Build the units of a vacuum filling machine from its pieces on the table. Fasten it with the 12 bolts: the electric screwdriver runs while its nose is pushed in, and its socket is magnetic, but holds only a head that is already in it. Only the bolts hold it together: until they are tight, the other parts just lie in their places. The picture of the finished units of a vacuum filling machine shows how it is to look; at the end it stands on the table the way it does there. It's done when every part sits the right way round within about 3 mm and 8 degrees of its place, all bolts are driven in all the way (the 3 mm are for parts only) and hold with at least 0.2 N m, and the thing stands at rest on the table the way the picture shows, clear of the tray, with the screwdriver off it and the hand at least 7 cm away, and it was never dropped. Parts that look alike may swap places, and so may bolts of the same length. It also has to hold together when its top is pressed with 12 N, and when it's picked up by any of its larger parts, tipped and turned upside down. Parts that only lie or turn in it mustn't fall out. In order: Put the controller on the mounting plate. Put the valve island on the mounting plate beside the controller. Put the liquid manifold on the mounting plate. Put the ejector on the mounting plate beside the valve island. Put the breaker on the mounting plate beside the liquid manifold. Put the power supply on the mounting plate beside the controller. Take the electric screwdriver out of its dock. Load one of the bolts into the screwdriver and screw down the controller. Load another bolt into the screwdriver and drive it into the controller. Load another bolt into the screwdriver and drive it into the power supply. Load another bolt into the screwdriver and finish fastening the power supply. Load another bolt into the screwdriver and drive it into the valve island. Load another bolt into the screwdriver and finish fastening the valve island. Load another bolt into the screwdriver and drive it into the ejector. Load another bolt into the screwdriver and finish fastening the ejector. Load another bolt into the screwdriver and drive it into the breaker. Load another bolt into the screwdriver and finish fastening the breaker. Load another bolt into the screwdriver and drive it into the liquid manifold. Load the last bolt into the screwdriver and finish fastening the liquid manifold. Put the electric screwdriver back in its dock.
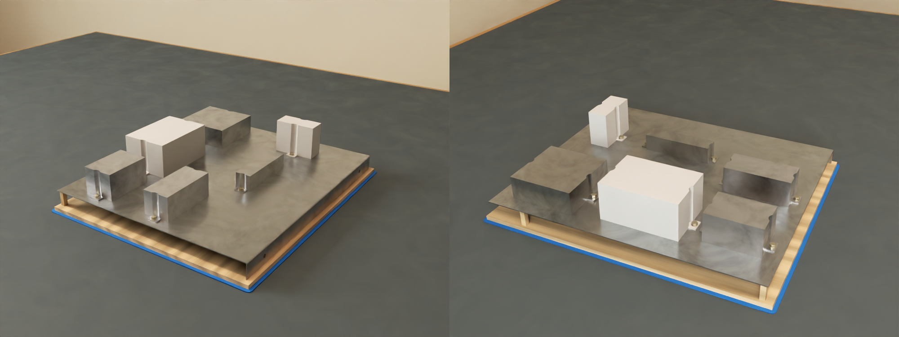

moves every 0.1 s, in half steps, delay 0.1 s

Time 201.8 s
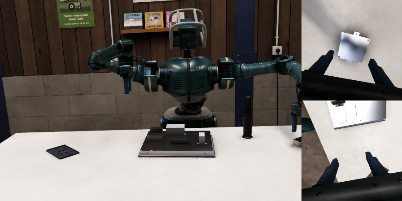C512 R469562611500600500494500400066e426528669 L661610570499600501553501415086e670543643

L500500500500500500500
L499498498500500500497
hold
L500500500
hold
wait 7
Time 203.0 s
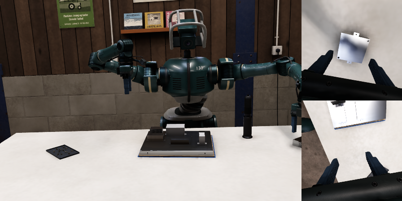C512 R469562611500600500494500400066e426528669 L661611570499600501553501415088e671545643

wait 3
L500504500
L500510500
L500520500
L498530501
L498538501
L498538501
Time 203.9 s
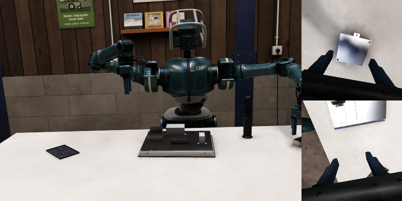C512 R469562611500600500494500400066e426528669 L661614570499600501553501415088e670546643

L498534501
L497526499
L499518498
L502510499
hold
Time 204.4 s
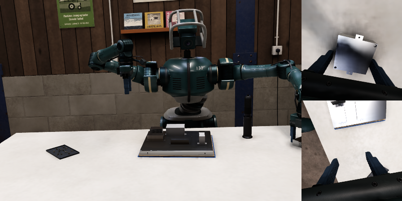C512 R469562611500600500494500400066e426528669 L661622570499600501553501415088e670549641

hold
L500500500500500500473
hold
hold
hold
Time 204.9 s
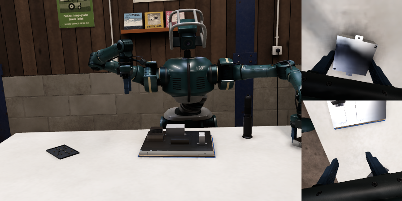C512 R469562611500600500494500400066e426528669 L661623570499600501553501415075e670549641

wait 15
R502500499 L500498500
R515504491500500493500 L499490498
R533508482498500482503 L498478497
R557516470498500471500 L488460496500502504500
R578522459496500460503e506508475 L476446499500504512500
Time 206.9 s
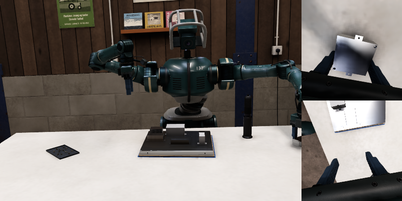C512 R473563609506600500494500400069e426529667 L661622569499600501553501415074e670548641

R590526452497500453500 L450446495500510523500
R595526448496500451500 L424454495502514537500
R595528448495500449500 L404458493500518545500
R595528448496500448505 L395458494498520550500
R592526450496500448500e510534463 L395458497497520551500
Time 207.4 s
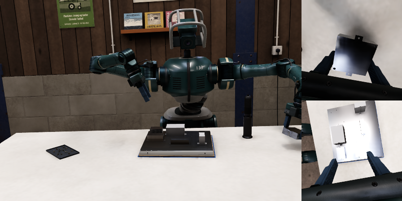C512 R493569598540591498494500400072e428534659 L648610569478598502545512411074e670547641

R592524450496500448500 L396460496495518553500
R592522455495500449503 L397458498492516552500
R594524454495502449505 L397454498492516552500
R594524451495502449500 L396450496490514553500e490516487
R593524449496500448503e538574448 L398450495489514554500
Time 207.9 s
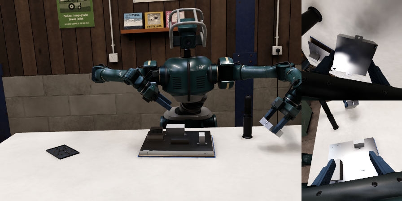C512 R517576585577564496494500400082e433545647 L621600568437578505520523405074e668551638

R592520448496500448500 L401450495488512552500
R594516447495502449500 L404452496486510553500
R588518453496502451500 L407454494485508552500e484530482
R584520460496500455503 L406458492485506552500
R574514468497500464500e573574474 L406458492485504552500
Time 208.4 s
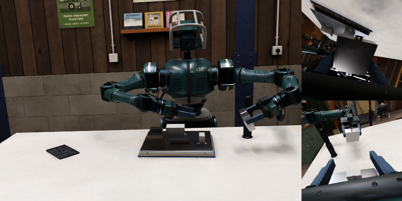C512 R544582571598519494494499400085e446568634 L592587566407536508498515401074e664559634

R564504477499502475500 L410458495486504549500
R542500488499502487500 L418466497489502535500
R520502495 L431480498493500523500
L456484501
R502498499 L478494502
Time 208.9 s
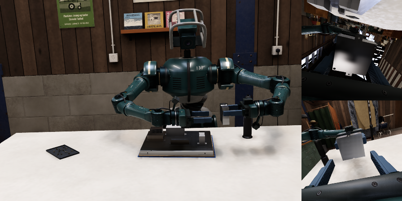C512 R558584565600500494494499400088e459580629 L569578564400502508492501400074e656567627

hold
hold
hold
L501498502499500503500
hold
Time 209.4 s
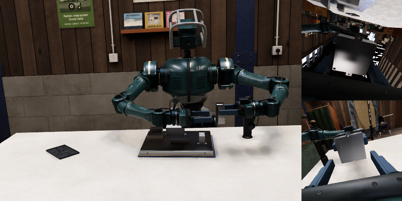C512 R558584565600500493493499400088e459580629 L567577565400500508492501400074e656568627

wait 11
R501500502
R506500501
R513500499
R525500499 L500498500
R534500498
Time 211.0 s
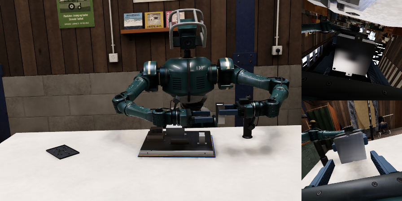C512 R560584565600500493493499400088e460580629 L567577565400499508492501400074e656568627

R538500497
R537500496
R531500497
R521498496
R512498497
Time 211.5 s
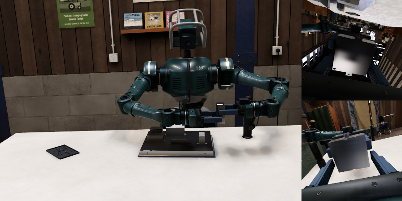C512 R568584564600500493493499400088e467580626 L567577565400499508492501400074e656568627

hold
hold
R500498500498500501473
hold
hold
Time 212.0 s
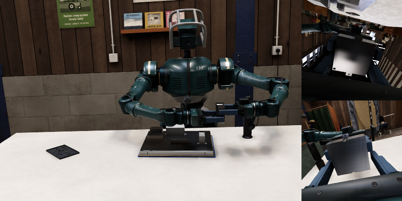C512 R570584564600500493493499400088e468580625 L567577565400499508492501400074e656568627

hold
hold
hold
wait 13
L501498502500500500514
L501500502500500500512
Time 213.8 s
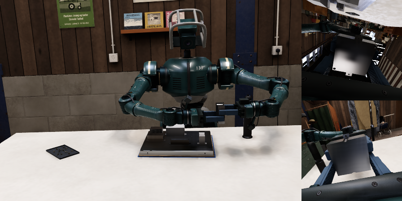C512 R571584564600500494494498400074e468580625 L567577565400499508492500400074e656568627

L500500500
hold
R501496502
L506502501
L516502499
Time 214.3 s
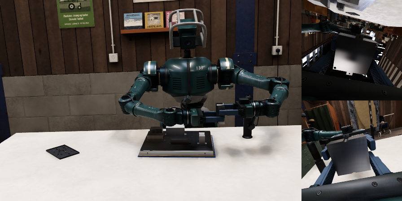C512 R571584564600501493493498400074e468580625 L567577565400499508492500400086e656568627

L531500500501500497500
L543496501501500494500
R498500508500500504500 L548486510498500482500
R494504518502500515500 L548474517496500467500
R489508532504500533500 L545464531497502453500
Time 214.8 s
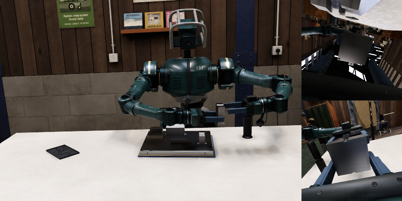C512 R570585565600504493493499400074e468579625 L577575566401509508492501400086e660565630

R482516547505500551500 L545462538496502444500
R476522557506500560500e463358502 L549466545495500439500
R472526565507502564500 L554472549494500438500e523430537
R469526568508502566500e512336512 L560478552494500438500
R464528567509502567500 L563484553497500438500
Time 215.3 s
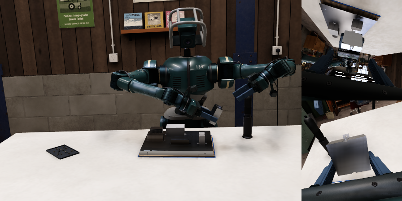C512 R565591579586551494492501400074e459550625 L590567577419558507492501400086e668546639

R463514563506500567500 L563478553497500438500
R460518565507502569500 L564480557496500437500
R460516565507502569500 L565482556496502437500
R463514565507502569500 L568486557496502437500
R466516563507502564500e607426540 L566496553498502440500
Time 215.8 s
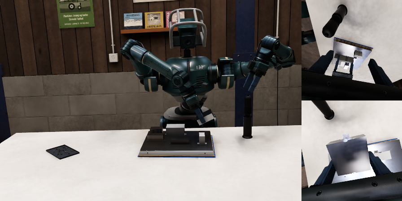C512 R554596596539592498490502401074e475513632 L607562591463593503494501400086e670534647

R469520559505502558500 L558508549499500444500
R475528544503502543500 L543512535498500459500
R487540525501500525500 L524508520499502475500
R495546510502500511500 L511504510
R499544503
